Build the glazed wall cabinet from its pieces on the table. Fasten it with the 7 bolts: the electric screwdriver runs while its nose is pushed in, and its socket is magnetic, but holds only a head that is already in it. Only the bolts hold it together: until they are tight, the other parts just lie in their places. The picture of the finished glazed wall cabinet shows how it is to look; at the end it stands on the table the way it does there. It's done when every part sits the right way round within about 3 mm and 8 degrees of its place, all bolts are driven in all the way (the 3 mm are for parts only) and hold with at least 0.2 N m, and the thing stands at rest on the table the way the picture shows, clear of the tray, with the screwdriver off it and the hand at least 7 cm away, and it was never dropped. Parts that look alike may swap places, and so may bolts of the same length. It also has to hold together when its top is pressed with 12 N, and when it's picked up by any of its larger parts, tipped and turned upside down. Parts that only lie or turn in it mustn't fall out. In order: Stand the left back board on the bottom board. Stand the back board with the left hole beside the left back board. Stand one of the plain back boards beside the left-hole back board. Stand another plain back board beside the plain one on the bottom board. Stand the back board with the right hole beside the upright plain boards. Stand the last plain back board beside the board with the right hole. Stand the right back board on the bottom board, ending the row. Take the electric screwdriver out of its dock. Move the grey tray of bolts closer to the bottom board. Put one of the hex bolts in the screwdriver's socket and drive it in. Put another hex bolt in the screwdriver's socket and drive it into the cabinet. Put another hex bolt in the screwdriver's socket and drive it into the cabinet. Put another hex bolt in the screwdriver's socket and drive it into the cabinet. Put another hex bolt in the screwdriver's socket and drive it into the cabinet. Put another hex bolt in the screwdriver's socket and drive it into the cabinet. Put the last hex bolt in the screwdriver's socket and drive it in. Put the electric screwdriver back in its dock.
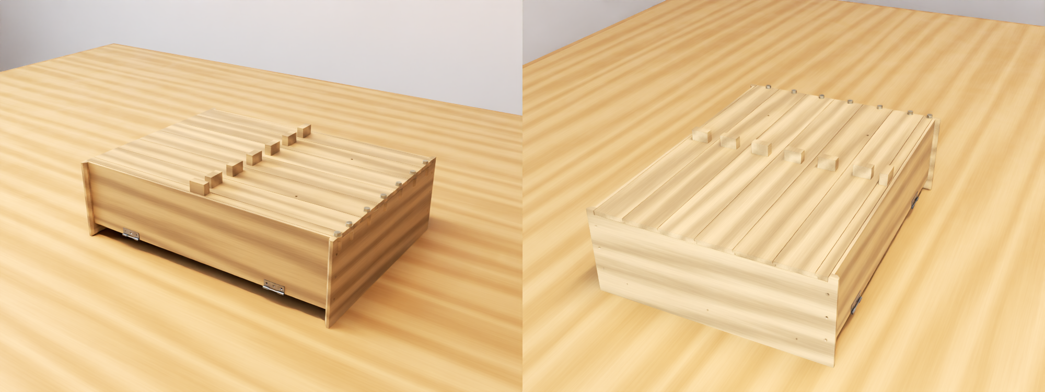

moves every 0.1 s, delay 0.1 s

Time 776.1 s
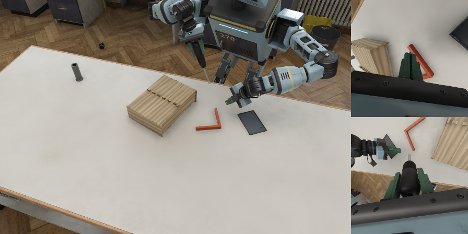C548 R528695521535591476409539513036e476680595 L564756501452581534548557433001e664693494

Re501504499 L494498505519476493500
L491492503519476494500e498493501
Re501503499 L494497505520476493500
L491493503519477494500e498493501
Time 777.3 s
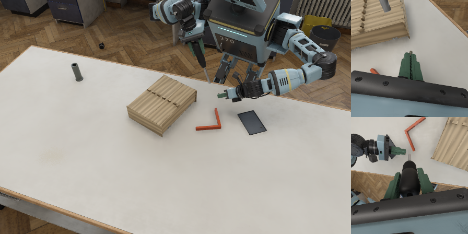C548 R527695521535591476409539513036e476681595 L554750506435563543573534560001e662694494

R500502500 L495497503518487493500e500511499
R502505499e499502499 L496497502514489495500
R505510498 L497497502511492496500e501506500
R507513497e499505498 L497498502508494497500
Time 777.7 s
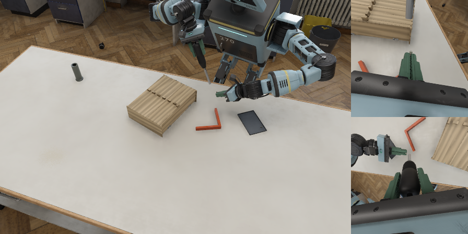C548 R528697520535591476409538513036e476681595 L551747507432558545561510579001e662696494

R507518497 L499502501506496497500e501510500
R507511497 L498497500503497499500
R505514498 L501502501502498499500
R504509498 L500500501501499500500
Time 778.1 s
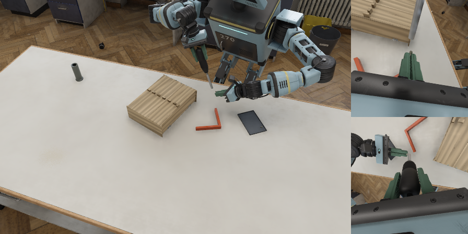C548 R531704519535591476409539513036e476683594 L551748507431557546556501583001e663698493

R502505499 L500499500501500500500
R502503499
R502502499
hold
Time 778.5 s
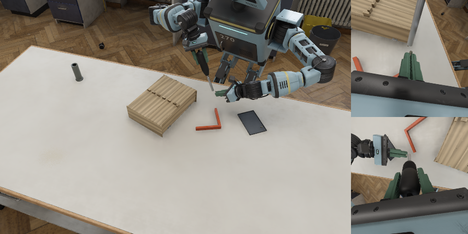C548 R532707518535591476409539513036e476685593 L551748507431556546556500583001e663699493

hold
hold
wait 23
R500499500499499500500
R501499500498495501500
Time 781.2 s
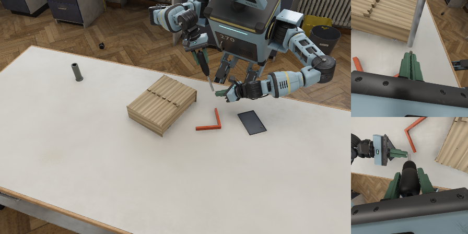C548 R532707518535591476409538513036e476685593 L551748507431556546556500583001e663699493

R502499500497491502500
R504498500494486504500
R505498500492482505500
R506499500492480505500
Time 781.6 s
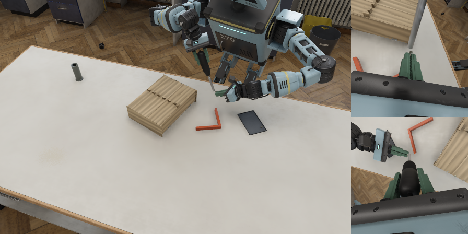C548 R534707518535591476406534495036e477686592 L551748507431556546556500583001e663699493

R505499500493481505500
R503498500496488503500 L500499500
R501498500498496501500
hold
